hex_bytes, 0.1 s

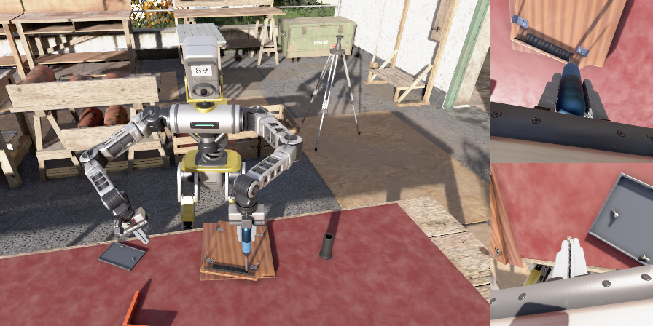R -369 939 947, 40 92 0, -89 39 -25, 2. L 9 819 840, 1 100 1, 100 -1 2, 32. Base. Camera 1005, 0 53 85, 100 0 0

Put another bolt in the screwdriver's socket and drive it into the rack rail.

82E75F84F93F89D63BFFF800800800800800800CBD800800800
